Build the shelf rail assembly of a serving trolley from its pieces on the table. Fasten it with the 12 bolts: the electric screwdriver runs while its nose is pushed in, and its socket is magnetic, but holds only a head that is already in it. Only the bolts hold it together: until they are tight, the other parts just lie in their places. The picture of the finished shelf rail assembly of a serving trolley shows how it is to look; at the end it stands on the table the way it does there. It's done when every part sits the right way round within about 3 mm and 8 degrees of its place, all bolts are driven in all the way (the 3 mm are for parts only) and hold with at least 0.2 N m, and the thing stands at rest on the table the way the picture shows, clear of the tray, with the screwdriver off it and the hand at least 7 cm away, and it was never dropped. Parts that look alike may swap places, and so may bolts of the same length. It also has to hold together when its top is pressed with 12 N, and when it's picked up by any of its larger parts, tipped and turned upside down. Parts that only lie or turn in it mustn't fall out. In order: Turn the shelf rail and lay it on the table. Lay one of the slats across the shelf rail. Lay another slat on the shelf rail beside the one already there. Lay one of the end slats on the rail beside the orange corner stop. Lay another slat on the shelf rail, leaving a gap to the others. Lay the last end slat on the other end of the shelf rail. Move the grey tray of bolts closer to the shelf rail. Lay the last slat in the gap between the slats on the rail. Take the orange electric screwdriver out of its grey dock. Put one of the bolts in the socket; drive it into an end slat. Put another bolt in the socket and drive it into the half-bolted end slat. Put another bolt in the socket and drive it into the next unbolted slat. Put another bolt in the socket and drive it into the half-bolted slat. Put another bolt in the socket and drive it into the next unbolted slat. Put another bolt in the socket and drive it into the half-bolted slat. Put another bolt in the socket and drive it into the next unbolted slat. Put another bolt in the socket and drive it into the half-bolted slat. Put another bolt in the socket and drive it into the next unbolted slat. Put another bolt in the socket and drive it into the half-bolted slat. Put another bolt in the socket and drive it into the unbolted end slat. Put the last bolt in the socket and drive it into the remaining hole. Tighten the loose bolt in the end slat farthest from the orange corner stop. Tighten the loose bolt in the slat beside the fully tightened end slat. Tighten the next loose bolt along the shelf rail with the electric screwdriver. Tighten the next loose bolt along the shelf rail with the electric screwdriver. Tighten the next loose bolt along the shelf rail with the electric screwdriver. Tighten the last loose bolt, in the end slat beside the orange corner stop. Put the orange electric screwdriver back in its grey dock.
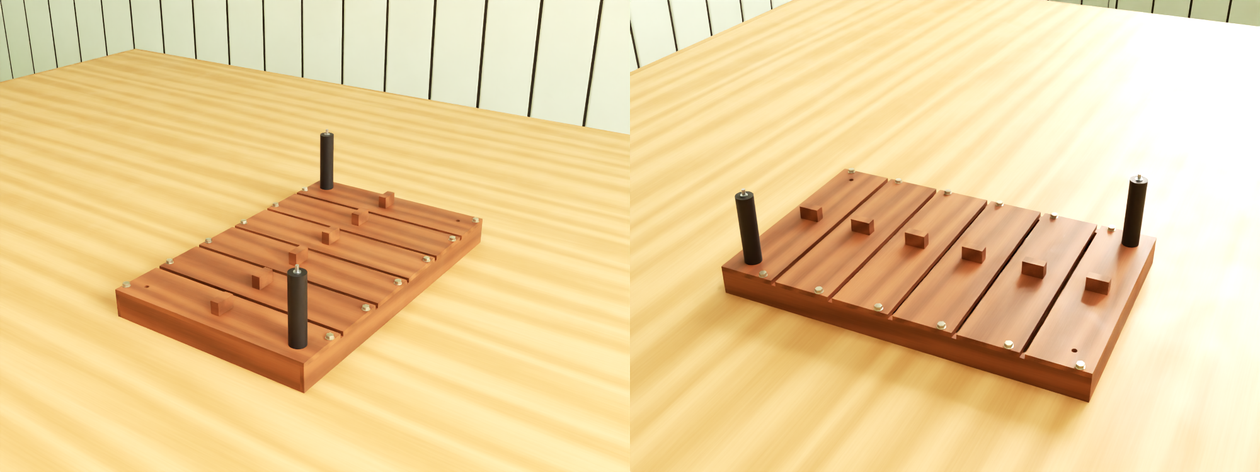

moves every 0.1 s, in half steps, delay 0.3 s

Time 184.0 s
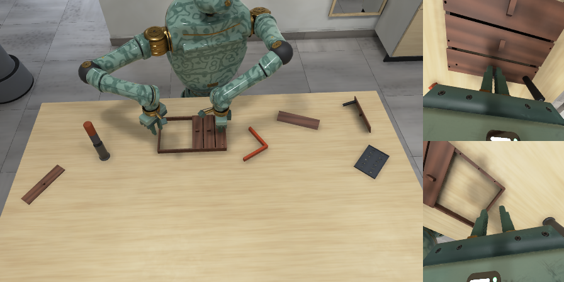C555 R440771454501600498437499422027e375719489 L507789472500600502496498600007e566702497

L500504500500502500500
hold
L502500501
hold
hold
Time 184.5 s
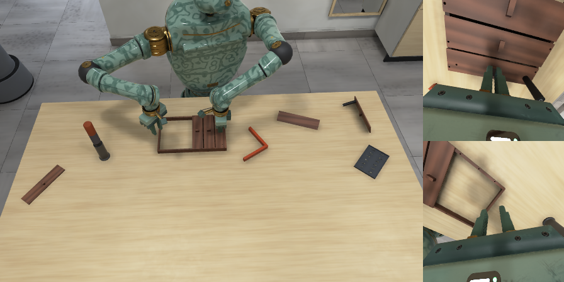C555 R440771454501600498437499422027e375719489 L507790472500600502497498600007e565703497

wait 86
L499500502500500500515
hold
hold
hold
L500498500
L502494501
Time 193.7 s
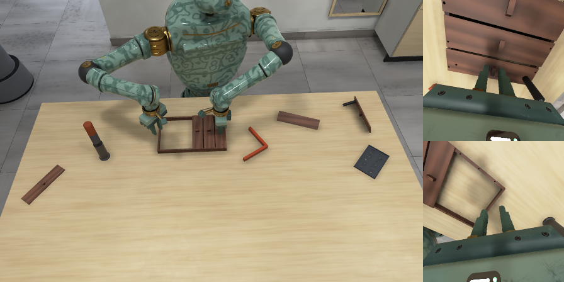C555 R440771454501600498437499422027e375719489 L507790472499600502497498600022e565703497

L502486501
L502478501
L507474503500500500504
L520470508
L540470514
L562476522
L580480527
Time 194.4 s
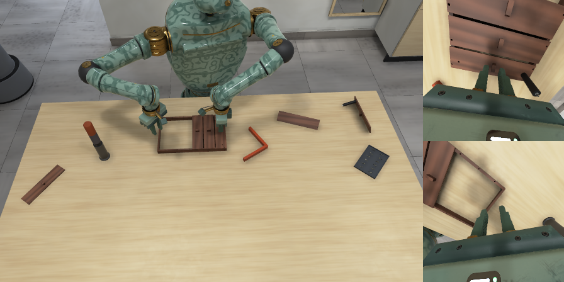C555 R440771454501600498437499422027e375719489 L507786472499600502497498600026e567700498

L586480527
L592480528e575472545
Re501498498 L598480530
L601480533
L596478536
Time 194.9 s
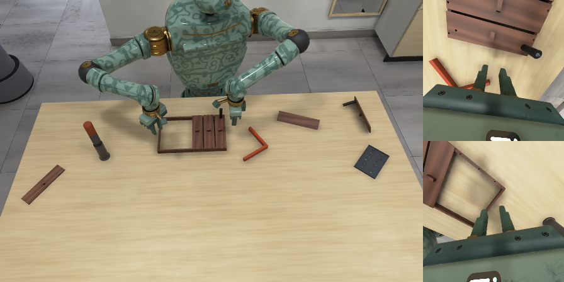C555 R440771454501600498437499422027e375719490 L524780477499600501497499600026e583694505

L592480539
L593482537
L597482536
L599482537e565510586
L594484533e566530584
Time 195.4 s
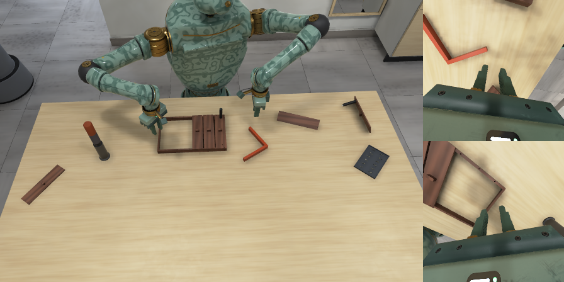C555 R440771454501600498437499422027e375719489 L549774485499600501497499600026e603688521

L585490529e555536578
L570492523e538530562
Re501504498 L547498517501500498500
L528494507e513512522
Re502494501 L513496505
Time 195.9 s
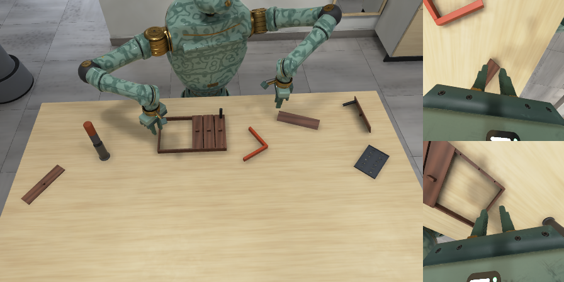C555 R440770454501600497437498422027e375718489 L574770494498600501497499600026e620692543

hold
hold
hold
hold
hold
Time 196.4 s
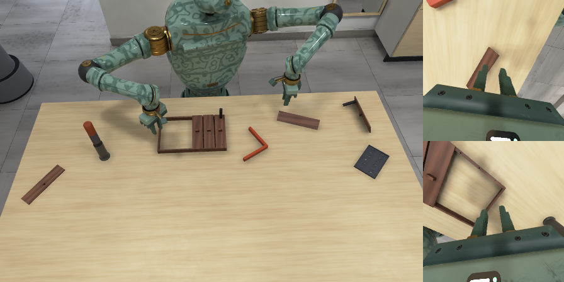C555 R440771454501600498437499422027e375719489 L581770496499600501497499600026e624697549

B496503500
B488511500
B478520500
L502498507 B471527500
B468529501
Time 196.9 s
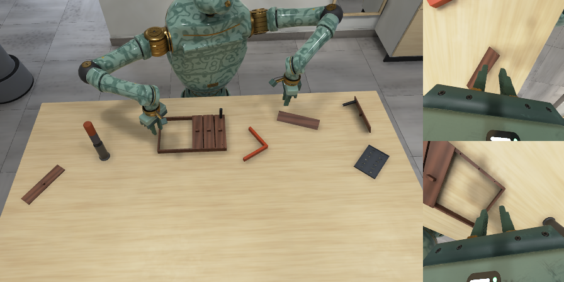C555 R440771454501600498437499422027e375719490 L581770496499600501497499600026e624697550

B470527500
B476522500
B485514500
hold
hold
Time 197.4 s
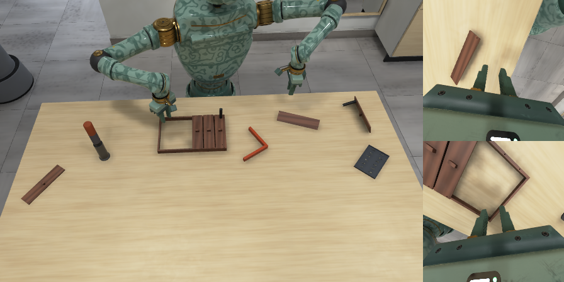C555 R449771472501600497438498422027e384719507 L589770514499600501497499600026e632697567

hold
hold
hold
hold
hold
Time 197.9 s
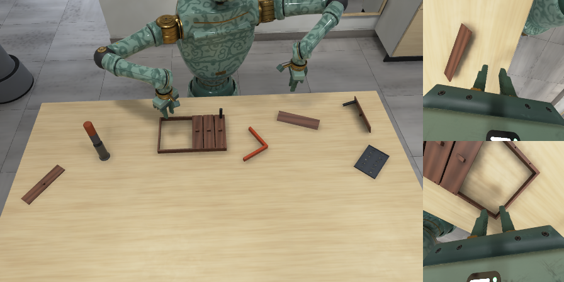C555 R451771476501600498438499422027e386719512 L591770518499600501497499600026e635697572

hold
hold
hold
hold
hold
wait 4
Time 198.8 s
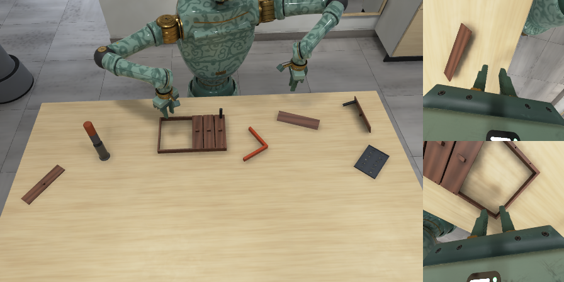C555 R451771477501600498438499422027e386719512 L592770519499600501497499600026e635697572

hold
L500500500497492501500
L501502498495482502500
L500504496490466505500
L498506493486448509500
L499508491481432514500
L500510489480418518500
L500512489480416522500
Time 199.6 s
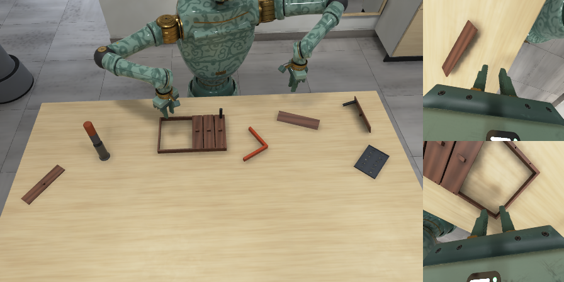C555 R451771477501600498438499422027e386719512 L591771518497600495478504598026e636698574

L498512488482418525500
L498510488482420529500e509528538
L500508489483422532500
L500508489484424535500
L498512488487426538500
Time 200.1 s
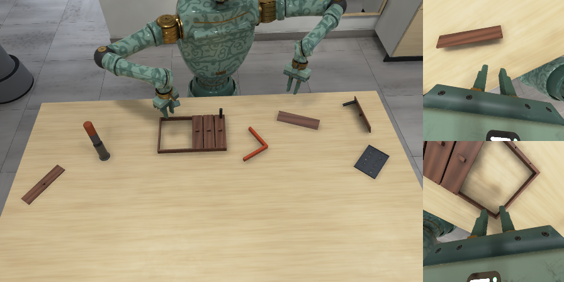C555 R451771477501600498438499422027e386719512 L589774513490596474418507557026e640708583

L498510488488428542500
L499508491486428546500
L499506491487430549500
L500508489490432552500
L500510489492434557500
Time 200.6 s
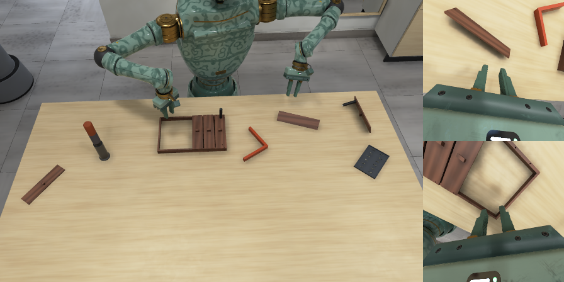C555 R451771476501600498438499422027e386718512 L589776509483586452403477492026e641715592

L500510489491434561500
L499508491492440559500
L498506493494450554500
L500504494497464540500
L500500496498478527500
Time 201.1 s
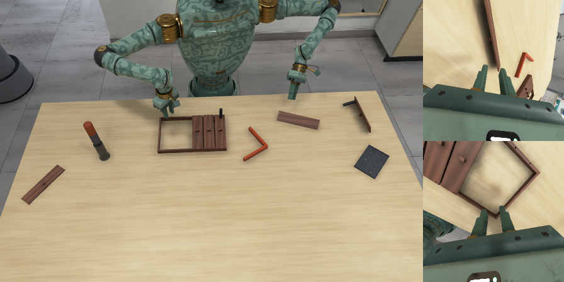C555 R451771477501600498438499422027e386718512 L590777505478572434447434447026e641720600

L499500497499488514500
hold
hold
hold
hold
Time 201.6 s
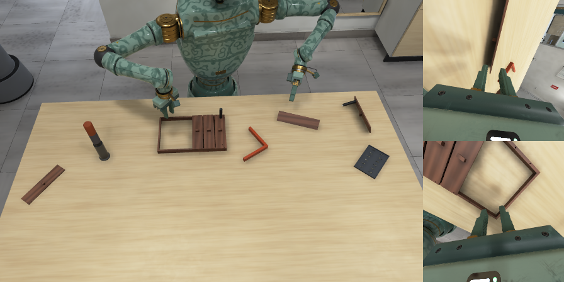C555 R451771477501600498438499422027e386718512 L591778503477564427481423439026e641722603

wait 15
L500500500
L500504496
L498510488
L495520479500502500500
L494526472
L493530469
L492528471500502500500
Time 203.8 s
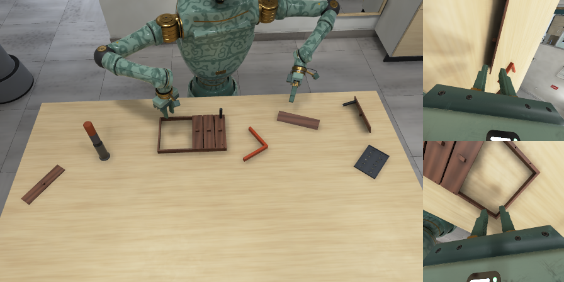C555 R451771477501600498438499422027e386718512 L591779502477564427480423439026e641723601

L493524474
L496520477
L497516481
L494512487
L495506491
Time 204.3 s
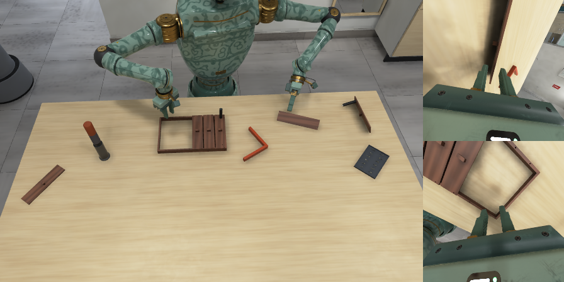C555 R451771477501600498438499422027e386718512 L589787494475564427479423440026e641727591

L500502496
hold
hold
L499500502498500499474
hold
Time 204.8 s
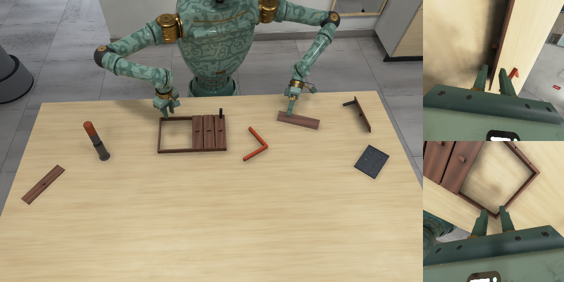C555 R451771477501600498438499422027e386718512 L588790490476564427479423440026e640729587

L499500502500500500500
L499502502
hold
hold
hold
hold
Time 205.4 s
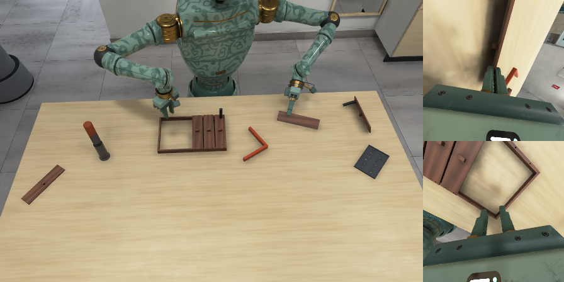C555 R451771477501600498438499422027e386718512 L588789490476563426480422440003e640729587

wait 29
R504498501 L499500502
R514498503498498499500 L499496502
R529494507496492500500 L498484499502500501500
R549490513496486500500 L493462497503498508500
R569486516494484500500 L483442493505496519500e503470497
R583484518491480501500 L470428488509494532500
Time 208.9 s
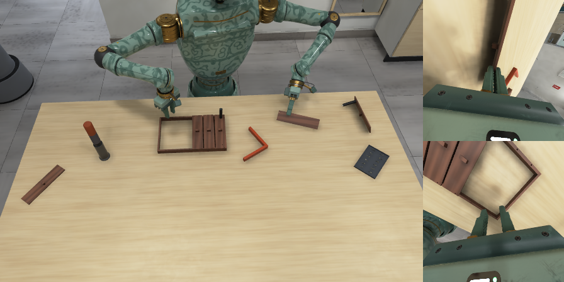C555 R453771477501600497438498421027e386718511 L588789490476564427479423440003e640729587

R592482517489478500500 L461418485514494540500
R599480516489476500500 L454414486517494545500
R601480516489476500500 L451414487521492551500
R599482516491476501500 L447420488524492554500
R595482516491478501500 L443430486529492557500
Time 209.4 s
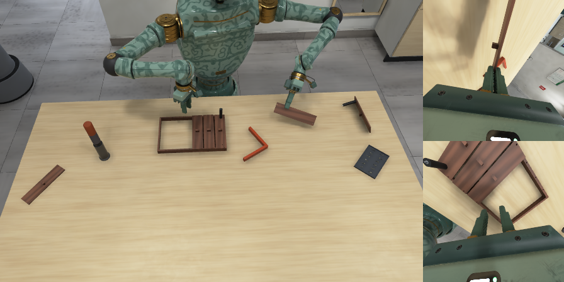C555 R474767481501599489453491412027e398717499 L581772487463562431502426432003e641723586

R594482522488478502500 L439450487535492559500e493496458
R594480524488476502500 L435468485540494561500
R593478522490476503500 L433484484545494561500
R589476520490478503500 L432492486550496558500
R585480519490480503500 L434496487553498557500
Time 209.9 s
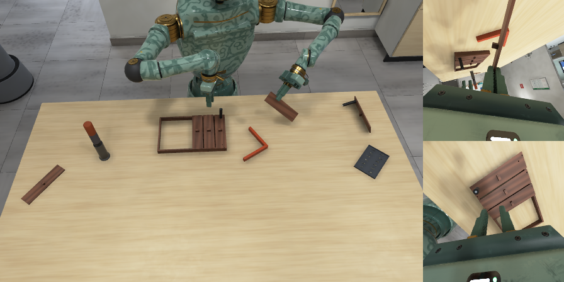C555 R500762486502598480473482405027e423713486 L567755484438555443538458418003e640719578

R571486515493484502500 L435496485556500554500
R550490509496488500500 L433496484559502551500
R526494504496494499500 L433498484561506548500
R510496502 L439506485561508541500
L444514484561510537500
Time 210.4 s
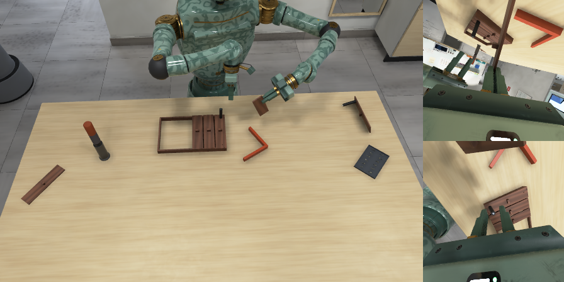C555 R521757491503596474491474404027e448707483 L550755479415539465546524414003e634727563

L441524485563512536500
L439530485565514532500
L443532486561516526500
L452528490550516520500
L468520494535510514500
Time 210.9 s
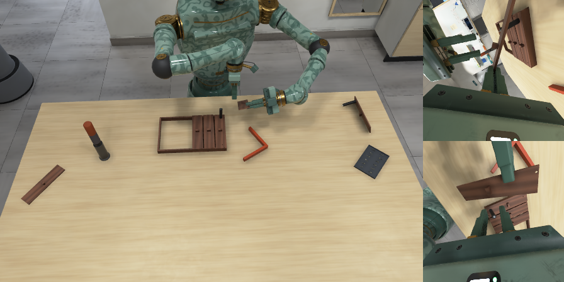C555 R524757491504596472492473404027e452706483 L533760476402518491520580444003e622738547

L484514498520506508500
L494506500
hold
hold
hold
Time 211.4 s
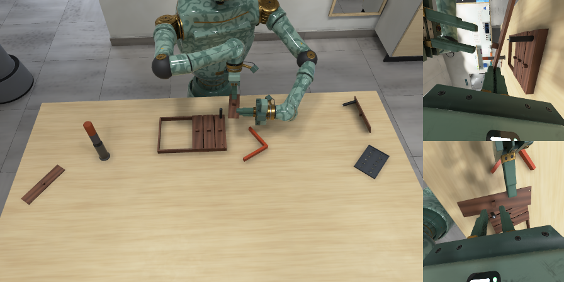C555 R523757491504596472492473404027e452706483 L524766474400504506503597474003e607745536

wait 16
R499500502
R500504500
R499512497
R498520493
R497526490500502500500
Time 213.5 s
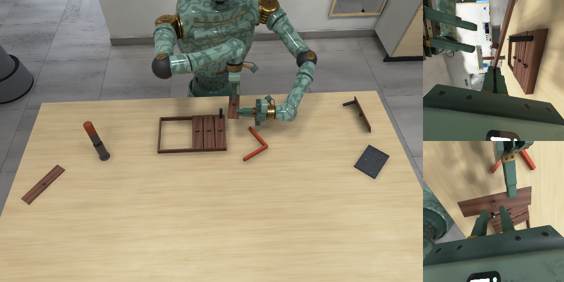C555 R523757491504596472492473404027e452706483 L524766474400504505503596474003e607745536

R497530490
R499530491500502500500
R500526494
R501518496
R501510498
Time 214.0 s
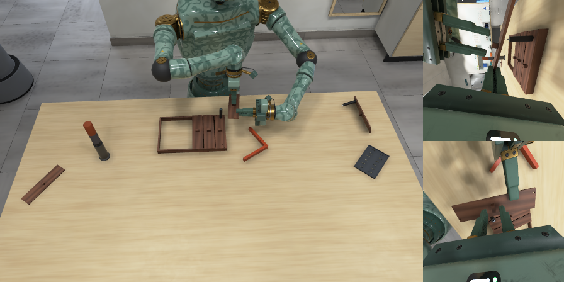C555 R523764488504596472492473404027e451709482 L524766474400504505503596474003e607745536

R501504498
R500500500
hold
R501498503500500500474
hold
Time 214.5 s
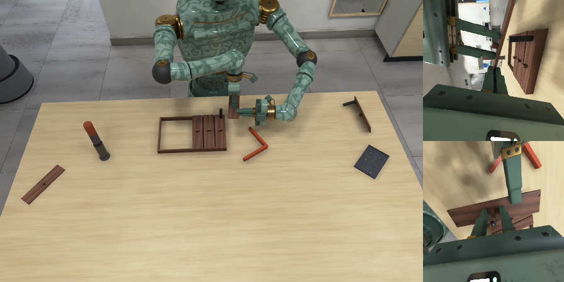C555 R523767487504596473491473404027e451712482 L524766474400504505503596474003e607745536

hold
hold
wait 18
L499498502500500500523
hold
hold
